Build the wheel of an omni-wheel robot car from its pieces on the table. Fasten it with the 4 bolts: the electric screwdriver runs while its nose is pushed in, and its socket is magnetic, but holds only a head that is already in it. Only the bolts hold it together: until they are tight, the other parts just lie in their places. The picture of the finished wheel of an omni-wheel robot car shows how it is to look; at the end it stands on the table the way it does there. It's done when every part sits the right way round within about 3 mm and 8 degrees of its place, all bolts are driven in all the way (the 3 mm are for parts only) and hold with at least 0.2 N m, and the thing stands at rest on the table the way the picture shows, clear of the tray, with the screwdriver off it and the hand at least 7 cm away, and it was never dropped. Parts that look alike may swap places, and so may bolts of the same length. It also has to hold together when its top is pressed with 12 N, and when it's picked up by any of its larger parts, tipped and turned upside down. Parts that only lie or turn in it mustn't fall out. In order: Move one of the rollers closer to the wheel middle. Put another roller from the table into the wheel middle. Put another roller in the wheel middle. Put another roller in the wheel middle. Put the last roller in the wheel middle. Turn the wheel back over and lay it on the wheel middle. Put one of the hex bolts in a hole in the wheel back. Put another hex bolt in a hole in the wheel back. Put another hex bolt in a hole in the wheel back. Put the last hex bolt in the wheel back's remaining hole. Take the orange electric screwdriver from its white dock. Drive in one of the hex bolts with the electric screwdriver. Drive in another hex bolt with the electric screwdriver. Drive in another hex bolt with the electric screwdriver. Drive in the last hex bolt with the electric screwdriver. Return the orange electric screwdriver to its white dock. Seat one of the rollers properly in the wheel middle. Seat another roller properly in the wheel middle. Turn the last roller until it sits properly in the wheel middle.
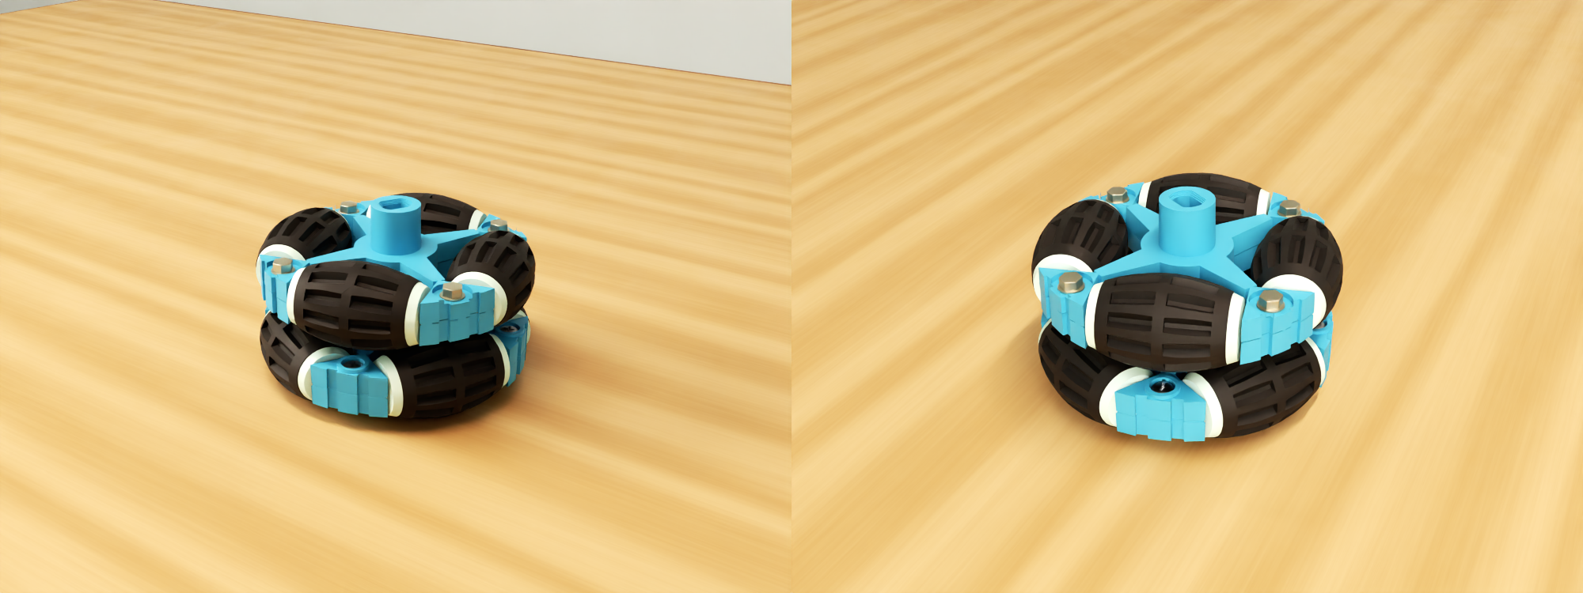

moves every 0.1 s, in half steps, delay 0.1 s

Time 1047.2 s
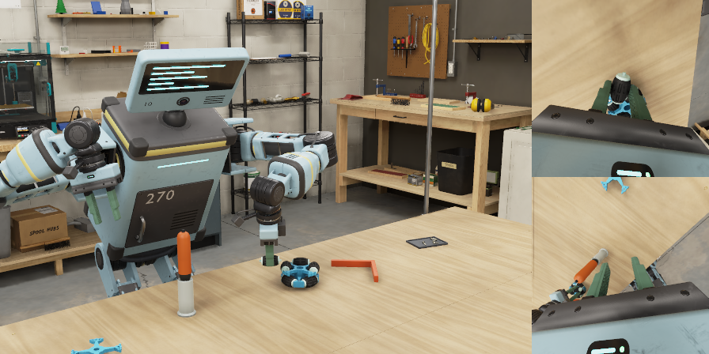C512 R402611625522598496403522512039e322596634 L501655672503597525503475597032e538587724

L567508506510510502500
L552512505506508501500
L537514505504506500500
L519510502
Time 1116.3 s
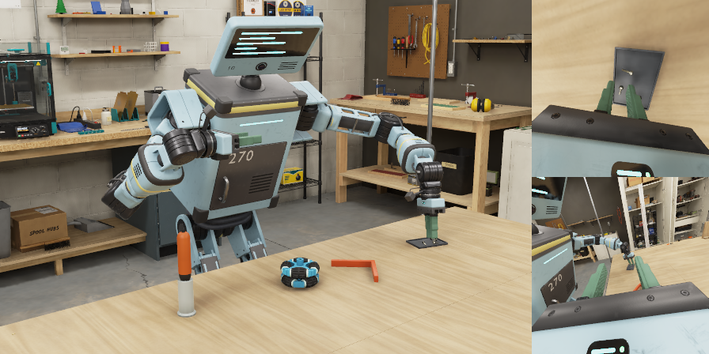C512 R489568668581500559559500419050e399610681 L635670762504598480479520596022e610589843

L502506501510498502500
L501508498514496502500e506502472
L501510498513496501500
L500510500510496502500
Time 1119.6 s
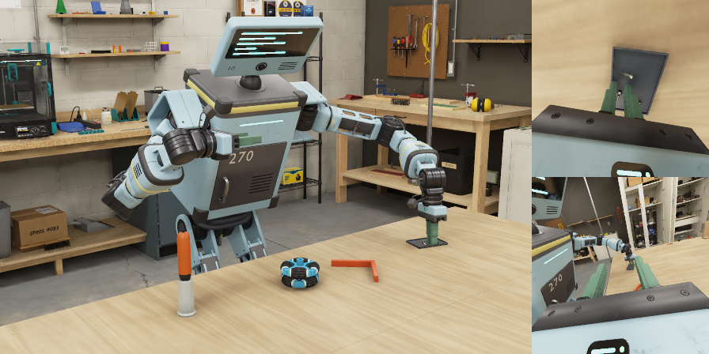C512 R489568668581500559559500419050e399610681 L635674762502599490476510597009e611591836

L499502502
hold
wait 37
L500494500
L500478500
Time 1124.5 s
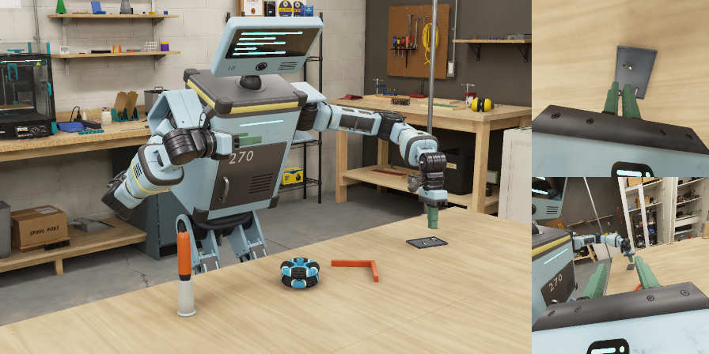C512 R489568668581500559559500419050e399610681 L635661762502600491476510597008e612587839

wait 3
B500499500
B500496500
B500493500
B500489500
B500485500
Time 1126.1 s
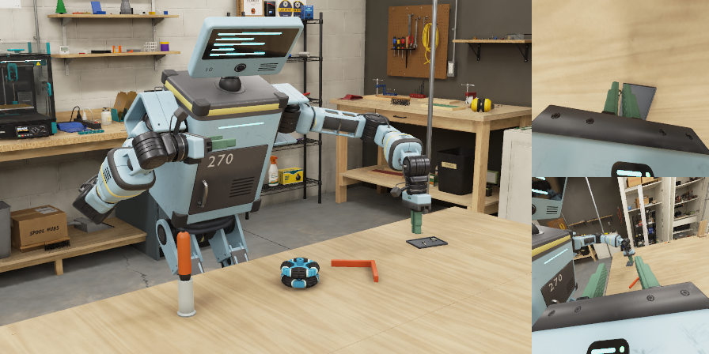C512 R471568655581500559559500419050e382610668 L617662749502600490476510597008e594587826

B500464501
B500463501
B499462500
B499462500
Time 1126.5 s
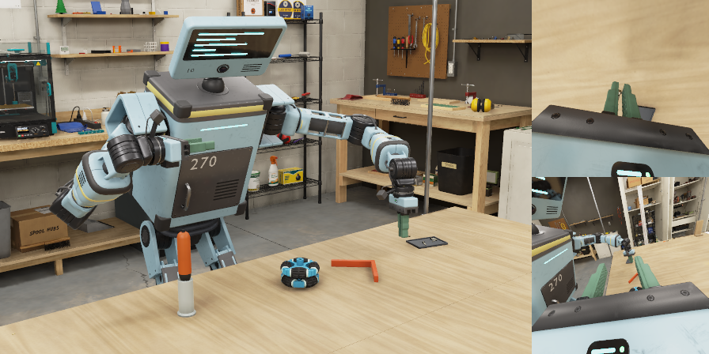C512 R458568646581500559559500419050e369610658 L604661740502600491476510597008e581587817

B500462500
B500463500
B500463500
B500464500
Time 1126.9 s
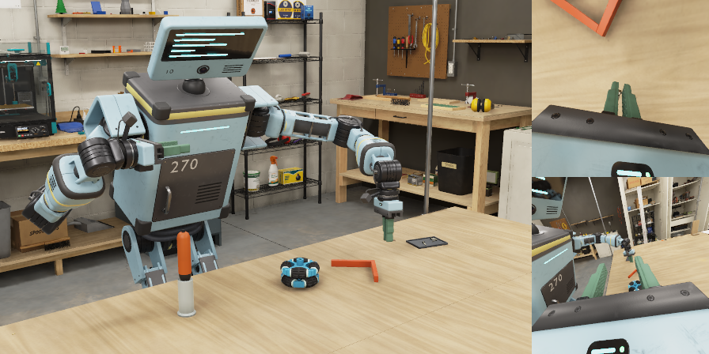C512 R444568636581500559559500419050e355610648 L590661730502600491476510597008e567587807

B500466500
B500468500
B500470500
B500473500
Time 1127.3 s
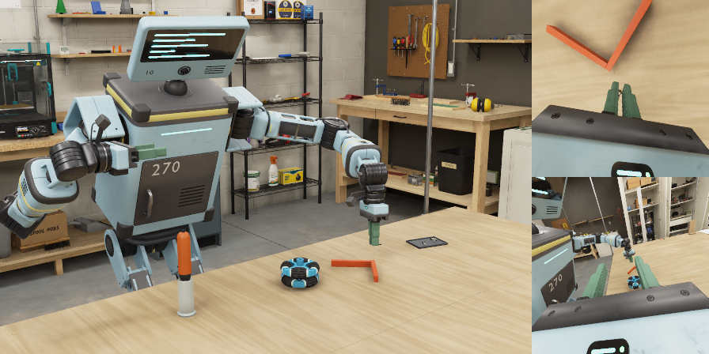C512 R432568627581500559559500419050e343610639 L578661721502600491476510597008e555587798

B500475500
B500478500
B500481500
B500484500
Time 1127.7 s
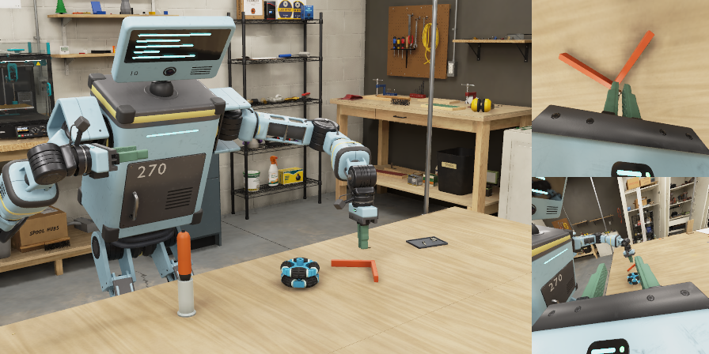C512 R423568620581500559559500419050e334610633 L569661715502600491476510597008e546587792

B500487500
B500491500
B500495500
L502500501
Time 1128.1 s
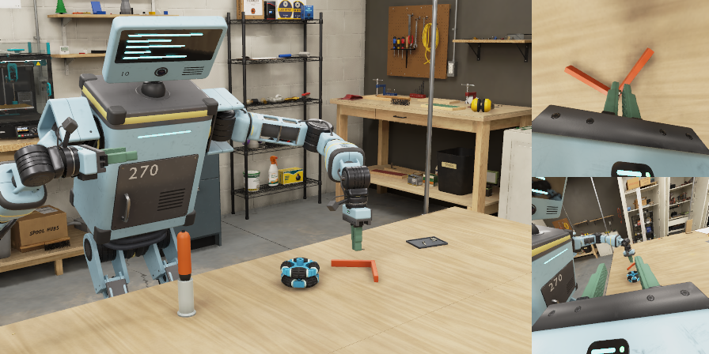C512 R418568617581500559559500419050e329610629 L564661711502600491476510597008e541587788

hold
hold
hold
hold
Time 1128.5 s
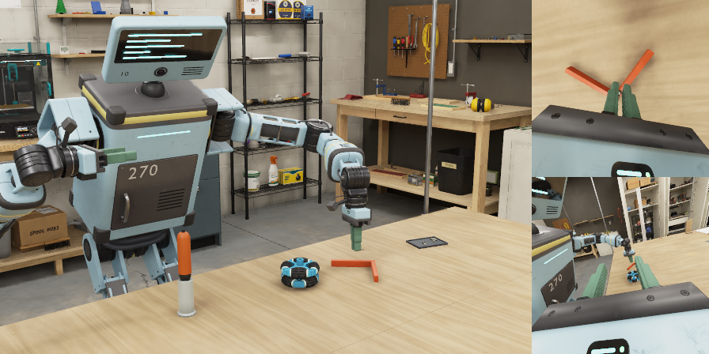C512 R418568617581500559559500419050e329610629 L564661711502600491476510597008e540587788

hold
hold
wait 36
R505504502499500502503 L496494498498496499500
R519516511500500509500 L491476492492490499500
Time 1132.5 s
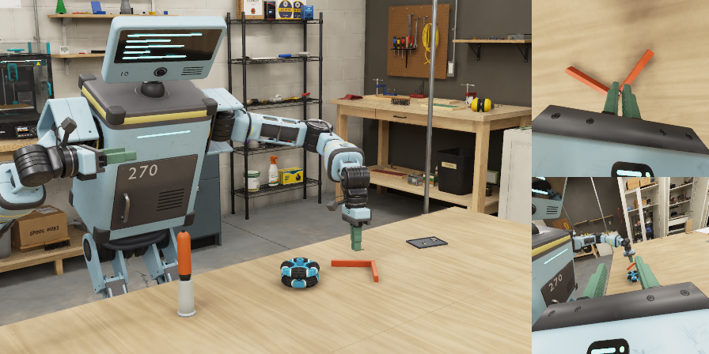C512 R418568617581500559559500419051e328610629 L564661711502600490475510596008e540587788

R534530522499500517504 L482460486483482499500
R544540528498502523500 L472450479476472500500
R555552533499502532505 L458450471469462502500
R563560534499504543500 L447456461461456505500
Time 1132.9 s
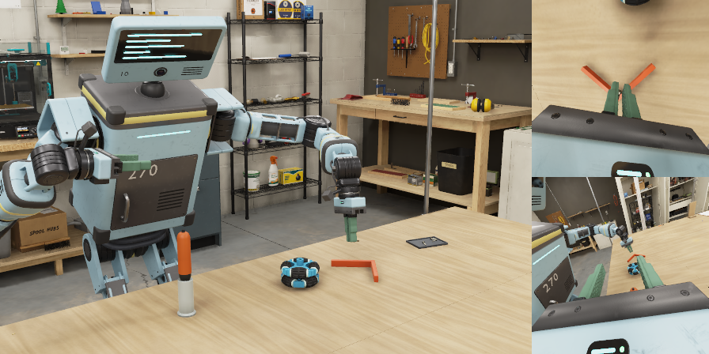C512 R426576622580513558558508419062e330609628 L559652707506597477459524588008e540584793

R568566539498508549506 L442464459457454507500
R570568540496512553500 L442474459454454510500
R570568540496514555505 L442484459452456514500
R568568539495516557500 L442490459453460518500
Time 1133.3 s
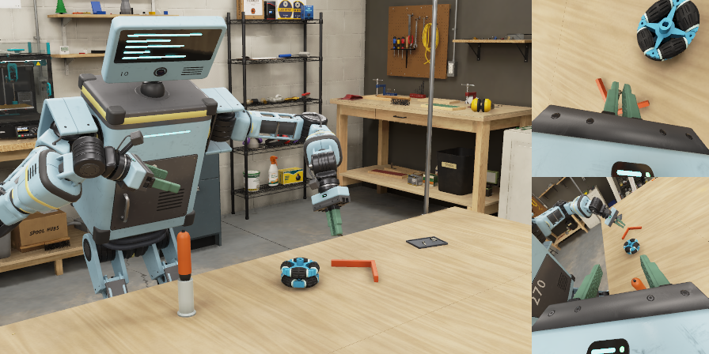C512 R441590631573544553546527415073e336604623 L546645698514585450431545557008e537582801

R563566536493518556505 L443494462454462519500
R559560535490520552500 L446494463455466522500e491534505
R555556533490522548506 L447494466457470523500
R540538524492518534500 L464496478469480517500e489540504
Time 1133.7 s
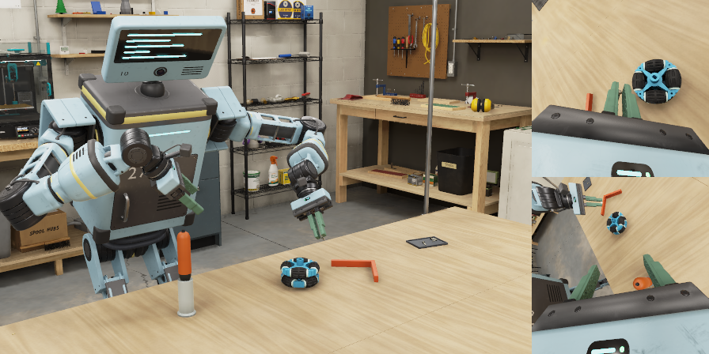C512 R455604639555573540520535408083e353598618 L534643690519567428413546519008e536587803

R521522511496510518500 L480496487480490511500
R512512507497506512500 L485498489488494508500
R512510507496506509500 L482498486491496505500e486544502
R512512507496506509500 L487500490491494505500e473566512
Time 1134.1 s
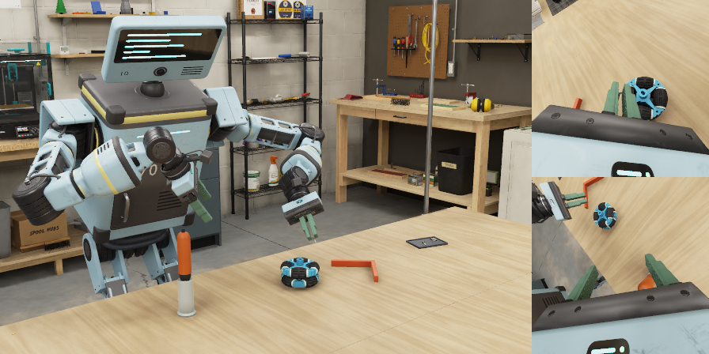C512 R460609642546582533507534406084e364595617 L529642686520557420409541506008e534593804

R512514507498504510500 L491502496489494506500e467568516
R512512507498504510500 L490500493489494506500e464566513
R512510507498506510500 L490500493491494505500e461566509
R512510507498506510500 L490500493491494505500e458562506
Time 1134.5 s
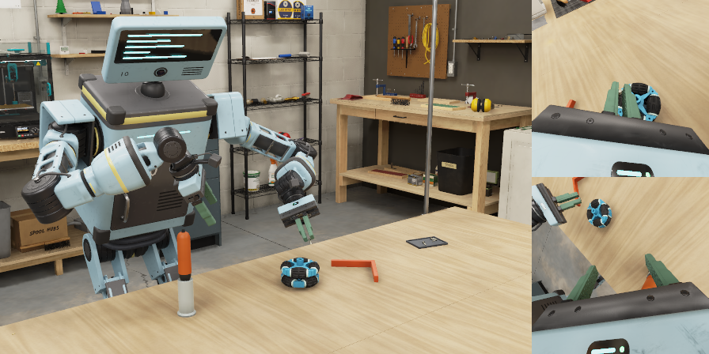C512 R463612643541586529501532405084e369594617 L526642685521552417407536499008e527608806

R512514507497506512505 L490502493489494506500e456562505
R519518511494508515500 L483502488483492508500e431586502
R530528517491514520500 L470510483478490515500e389616495
R536534522490516524500 L467512481472488518500e361620487
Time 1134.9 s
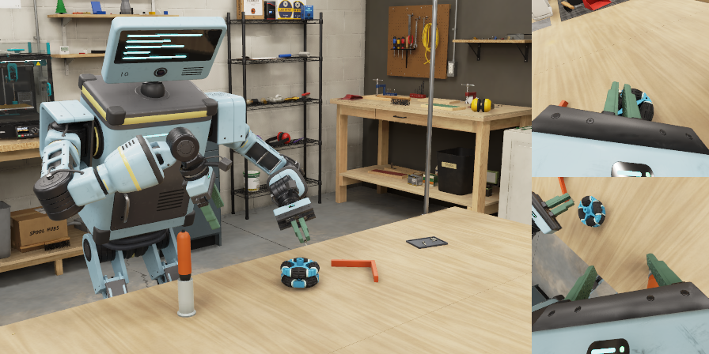C512 R467616646533591524492528404089e375592618 L523643683523544413405530491008e516623807

R540538522489518526505 L465516480470488519500e355602482
R549548528486522531500 L461528479468488523500e358578479
R558552532484524532504 L460534476466490522500e372554479
R555550533483520528500 L467536481472492518500e402532483
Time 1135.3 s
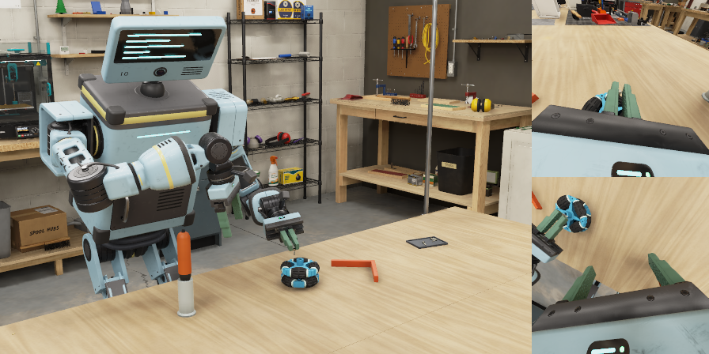C512 R477625652515598511472515405098e393589624 L515648678525527407403510477008e486645803

R547540527486516522500 L479528489481496513500e441516489
R539532521489512515500 L489514495490498507500
R528526517492510509500 L498506499497500503500
R514512508 L500500500
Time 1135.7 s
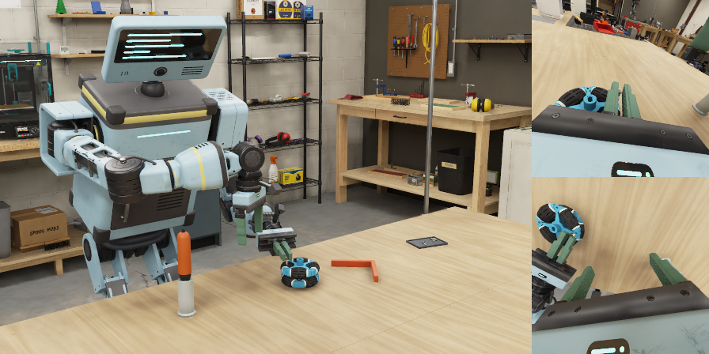C512 R487634657500600500460500408098e411587635 L511653676526517405404499473008e470650800

R505504502500500500505
hold
R499500502500500500500
R499500502500500500497
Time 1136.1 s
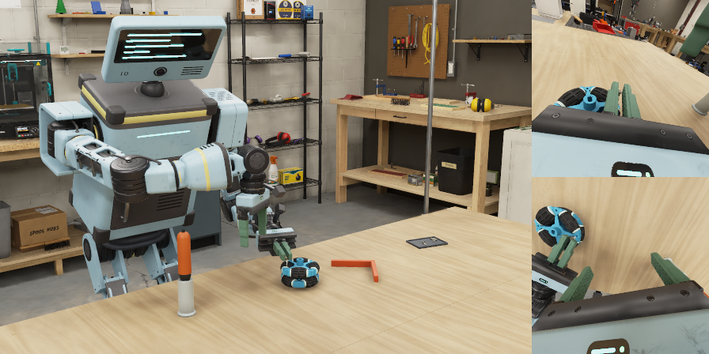C512 R488635658499600499459499409103e414587638 L511653676526517405404499474008e471650801

R500500500
hold
hold
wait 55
L500504500
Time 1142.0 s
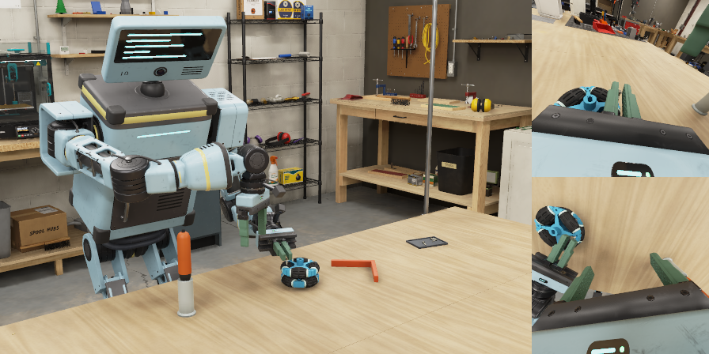C512 R488635658499600499459499409100e414587637 L511653676526517405404499474008e471650801

L500508500
L500510500500498500500e485506495
L502508501
L500506500e486504496
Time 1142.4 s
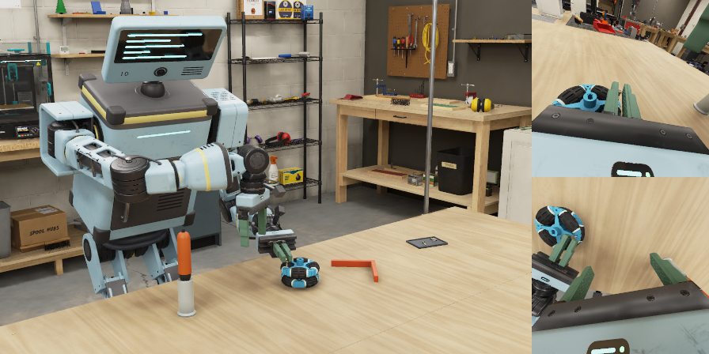C512 R488635658499600500459499409100e414588637 L511655676526517405404499473008e470650800

R500498500 L500506500
L500508500e491502496
L500506500
Le491502496
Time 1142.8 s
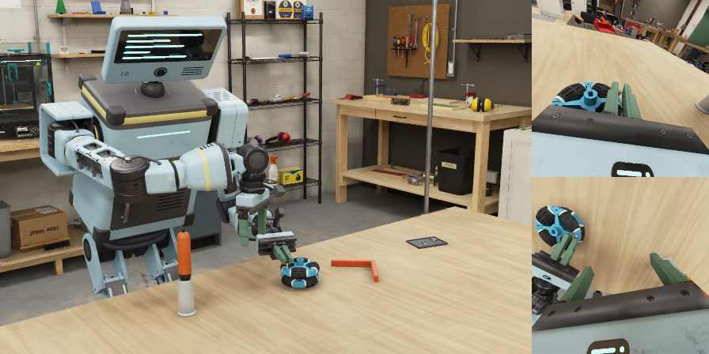C512 R488635658499600499459499409100e414588637 L511656676527517405404499473008e468651800

L500504500
L500504500e493502497
L500506500
L500500500
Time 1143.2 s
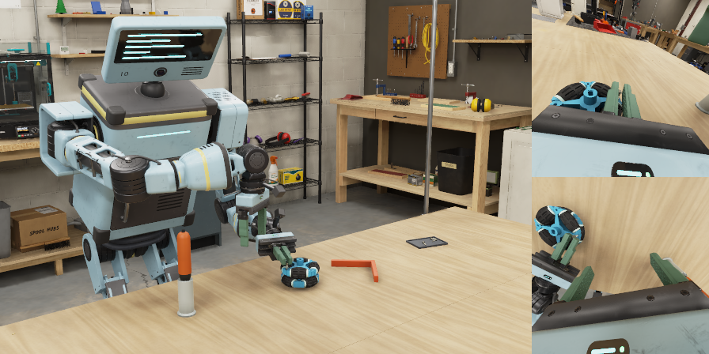C512 R488635658499600499459499409100e414588637 L511656676527516405404499473008e466651799

hold
hold
hold
hold
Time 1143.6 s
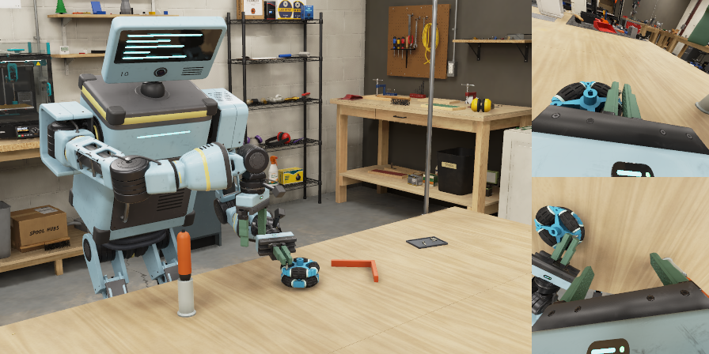C512 R488635658499600499459499409100e414588637 L511656676527517405404499473008e466652799

hold
hold
hold
hold
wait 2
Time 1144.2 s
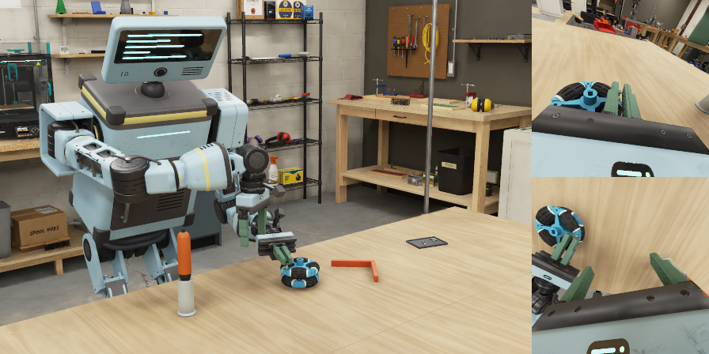C512 R488635658499600499459499409100e414588637 L511656676527517405404499473008e466652799

hold
hold
hold
hold
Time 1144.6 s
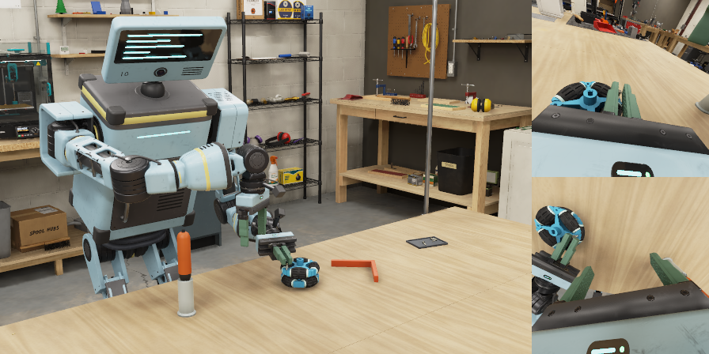C512 R488635658499600499459499409100e414588637 L511656676527517405404499473008e466652799

hold
hold
hold
hold
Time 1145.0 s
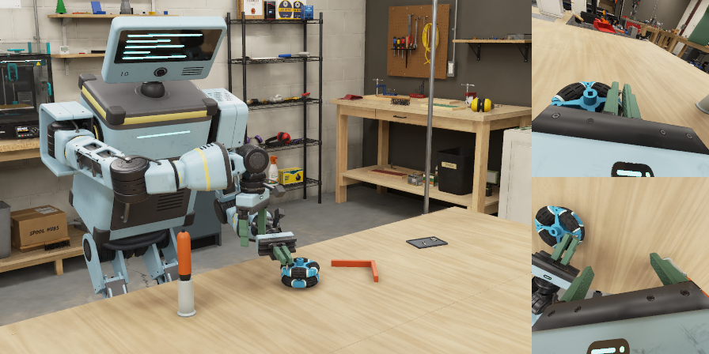C512 R488635658499600499459499409100e414588637 L511656676527517405404499473008e466652799

hold
hold
hold
hold
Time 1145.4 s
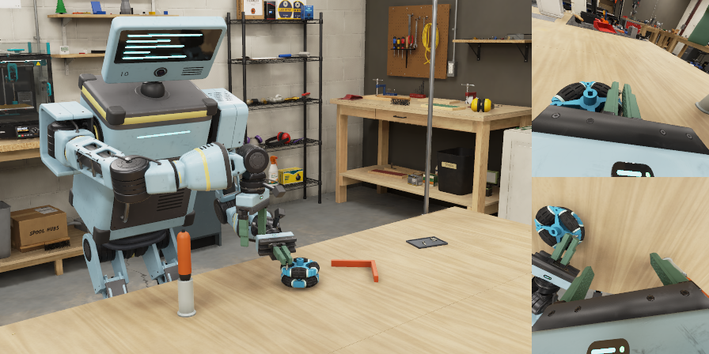C512 R488635658499600499459499409100e414588637 L511656676527517405404499473008e466652799

hold
hold
hold
hold
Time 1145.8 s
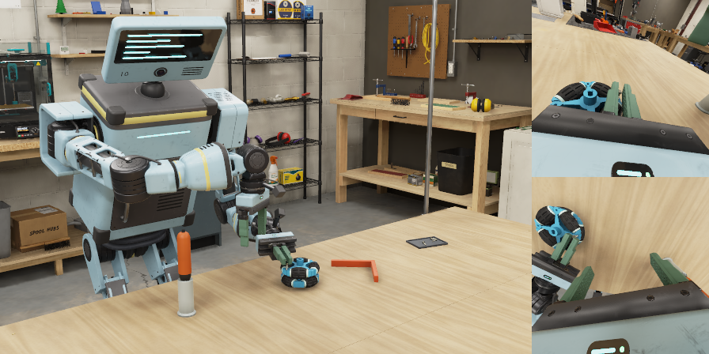C512 R488635658499600499459499409100e414588637 L511656676527517405404499473008e466652799

hold
hold
hold
hold
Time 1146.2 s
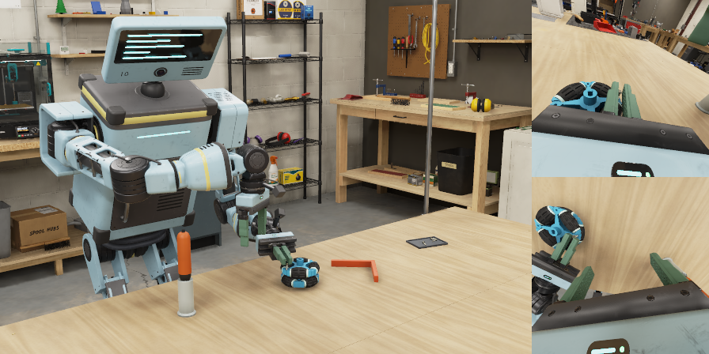C512 R488635658499600499459499409100e414588637 L511656676527517405404499473008e466652799

hold
hold
hold
hold
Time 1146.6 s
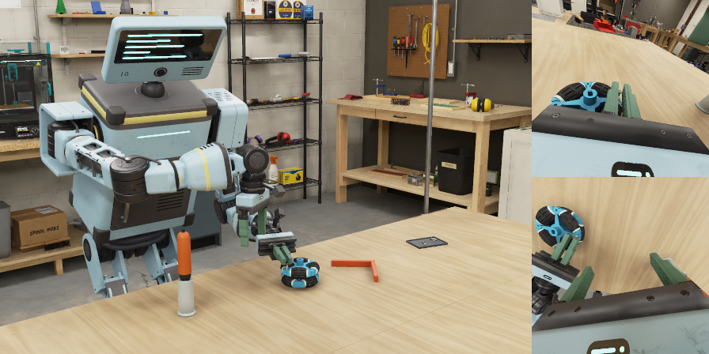C512 R488635658499600499459499409100e414588637 L511656676527517405404499473008e466652799

hold
L501498503
hold
L502498501e493502495
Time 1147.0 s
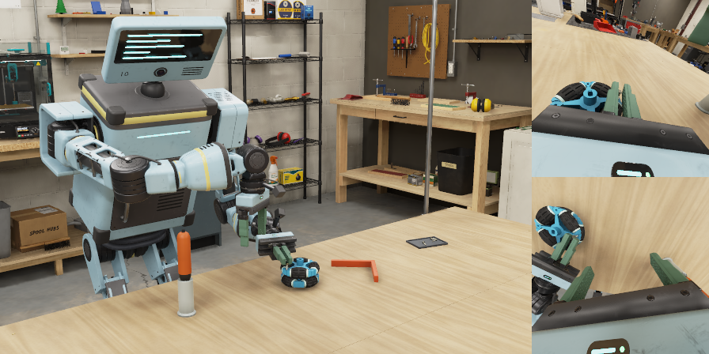C512 R488635658499600499459499409100e414588637 L511656676527517405404499473008e466652799

L501500498
hold
L500504500e489502495
L500504500
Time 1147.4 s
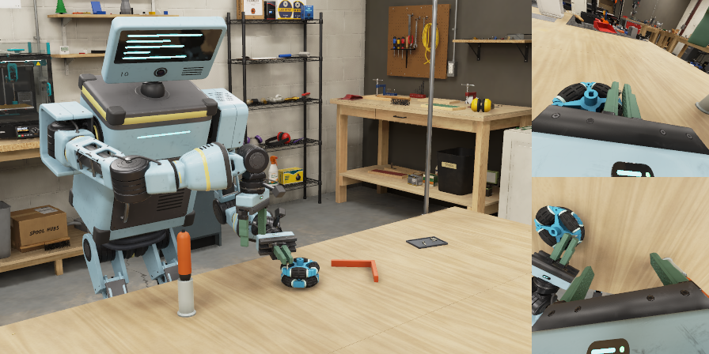C512 R488635658499600499459499409100e414588637 L512656676527517405404499473008e465652798

L500504500
hold
L500504500
L500504500
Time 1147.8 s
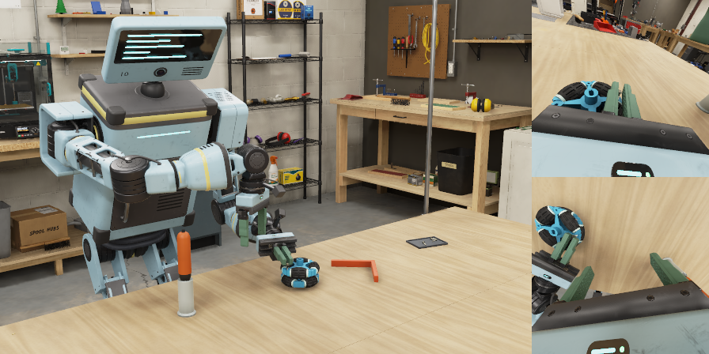C512 R488635658499600499459499409100e414588637 L512657676527517405404499473008e464652798

L500504500
L500504500
hold
hold
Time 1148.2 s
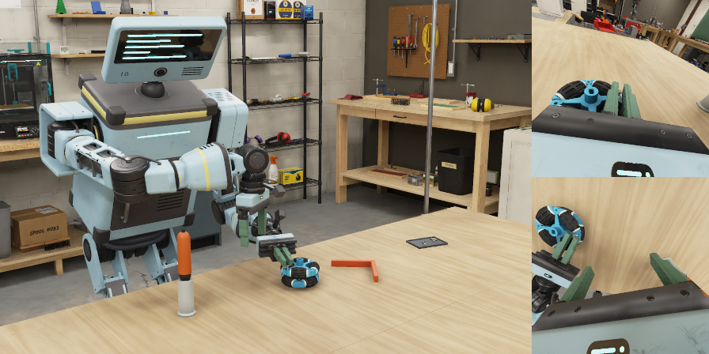C512 R488635658499600499459499409100e414588637 L512657676527517405404499473008e464652798

hold
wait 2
L500500500500500500514
L500500500500500500506
hold
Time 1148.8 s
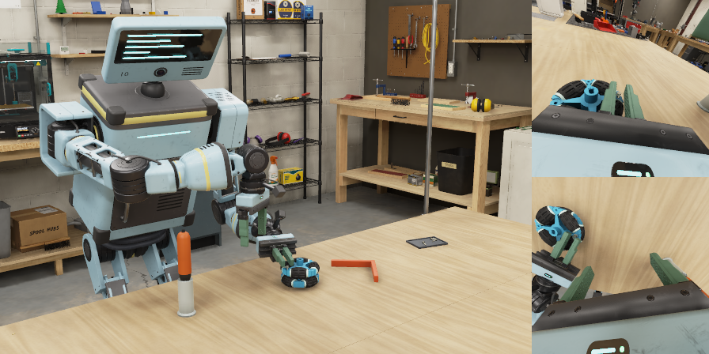C512 R488635658499600499459499409100e414588637 L512658676527517405404499473020e464652798

hold
hold
hold
hold
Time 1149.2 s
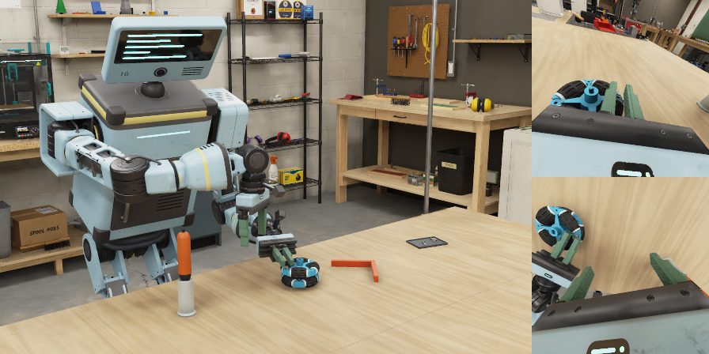C512 R488635658499600499459499409100e414588637 L512658676527517405404499473014e464652798

hold
hold
hold
hold
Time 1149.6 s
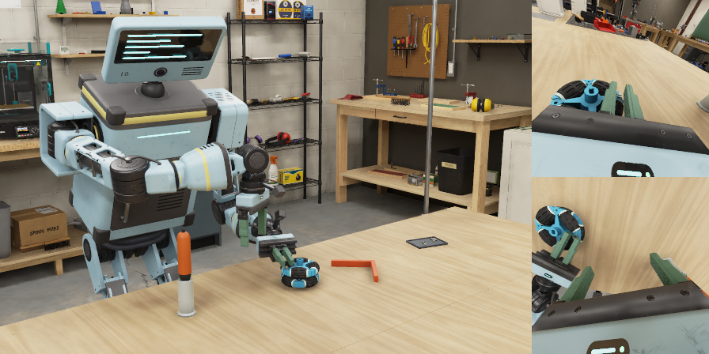C512 R488635658499600499459499409100e414588637 L512658676527517405404499473014e464652798

hold
hold
hold
hold
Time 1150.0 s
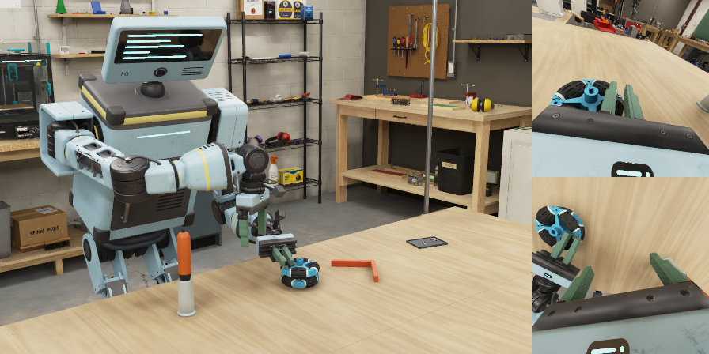C512 R488635658499600499459499409100e414588637 L512658676527517405404499473014e464652798

hold
hold
hold
hold
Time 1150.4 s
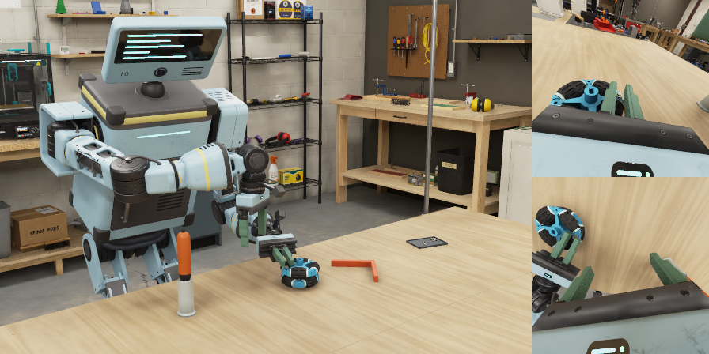C512 R488635658499600499459499409100e414588637 L512658676527517405404499473014e464652798

hold
hold
hold
hold
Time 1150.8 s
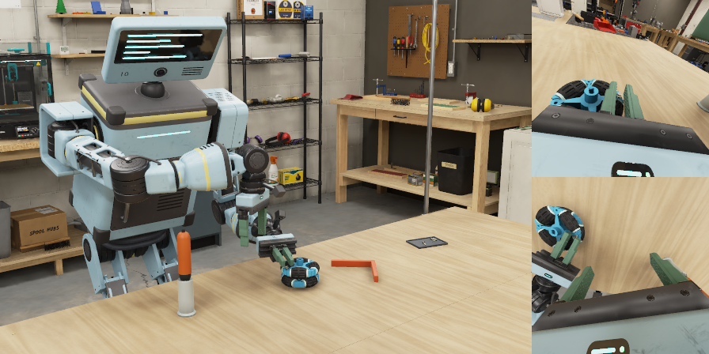C512 R488635658499600499459499409100e414588637 L512658676527517405404499473014e464652798

hold
hold
hold
hold
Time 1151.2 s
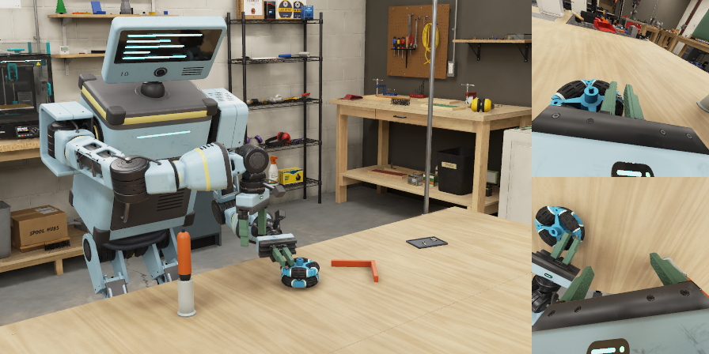C512 R488635658499600499459499409100e414588637 L512658676527517405404499473014e464652798

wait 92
L500494500
L500480500
L500466500
L500458500
L498456499
